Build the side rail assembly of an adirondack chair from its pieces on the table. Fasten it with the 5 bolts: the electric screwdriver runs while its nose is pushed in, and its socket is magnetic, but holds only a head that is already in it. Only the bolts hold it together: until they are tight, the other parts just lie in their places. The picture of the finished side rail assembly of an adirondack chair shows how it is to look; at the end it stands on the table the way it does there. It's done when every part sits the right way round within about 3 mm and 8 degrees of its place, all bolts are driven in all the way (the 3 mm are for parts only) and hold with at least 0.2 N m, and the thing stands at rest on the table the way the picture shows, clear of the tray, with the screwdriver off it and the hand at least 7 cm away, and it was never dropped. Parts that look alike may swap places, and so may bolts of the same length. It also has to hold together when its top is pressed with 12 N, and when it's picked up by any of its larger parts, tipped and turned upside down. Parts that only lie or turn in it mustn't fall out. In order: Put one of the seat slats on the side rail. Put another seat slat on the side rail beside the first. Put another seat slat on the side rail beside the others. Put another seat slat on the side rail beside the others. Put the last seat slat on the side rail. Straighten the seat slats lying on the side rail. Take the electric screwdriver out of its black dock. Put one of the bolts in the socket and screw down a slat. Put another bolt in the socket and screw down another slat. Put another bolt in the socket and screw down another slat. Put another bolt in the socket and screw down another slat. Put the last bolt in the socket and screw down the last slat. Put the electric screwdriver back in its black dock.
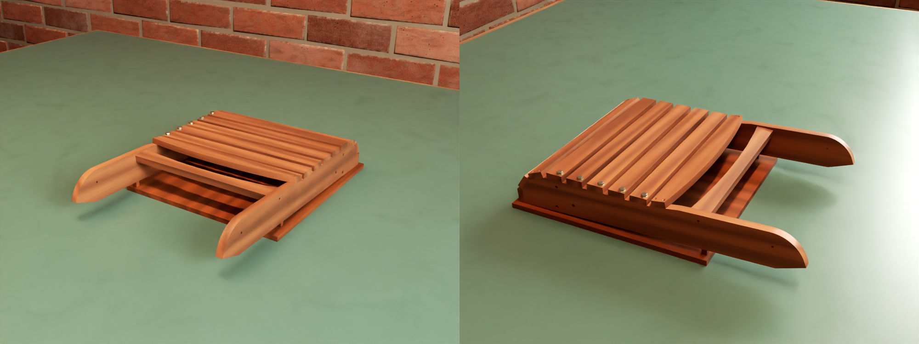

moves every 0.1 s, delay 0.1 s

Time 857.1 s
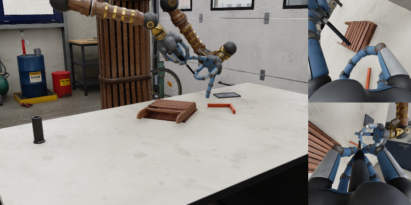C515 R537555674559571538580455460023t500477679i523499679m501520678r480500679e394479642 L560585689428553455446499584000t500507661i639500663m500493662r363500665e593571821

hold
Rt500531479
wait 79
R501501502
R504505503
R506508504
R506507505
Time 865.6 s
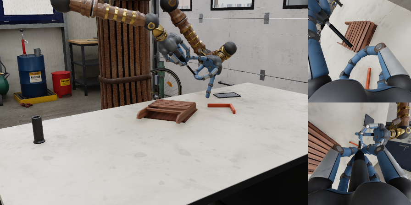C515 R538557674559571538580455460023t500477679i523499679m501520678r480500679e395480642 L560585689428553455446499584000t500507661i639500663m500493662r363500665e593571821

R505505505r544499465
R503503504
R502501503 L499498501
R501500503
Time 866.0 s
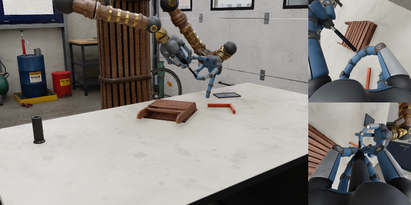C515 R540560676559571538580455460023t500477679i523499679m501520678r480500679e398482641 L560585689428553455446499584000t500507661i639500663m500493662r363500665e593571821

R501500503
R501500502
R501500502
R501500502 Lt500497498m502502499
